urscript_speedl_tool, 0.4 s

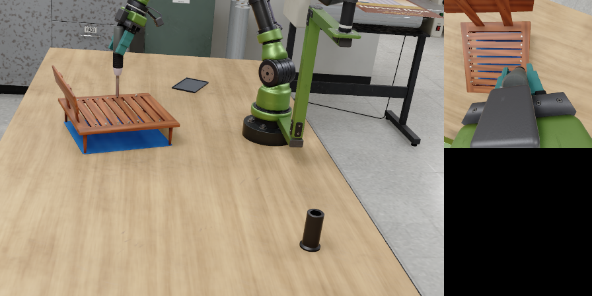R -276 510 1859, -36 89 -27, -60 0 80, 36. Camera 748, 4 40 92, 100 -10 0

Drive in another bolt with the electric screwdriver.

speedl(in_tool([-0.004, 0.001, 0.010, 0.00, 0.00, 0.00]), a=5)
rq_move(183)
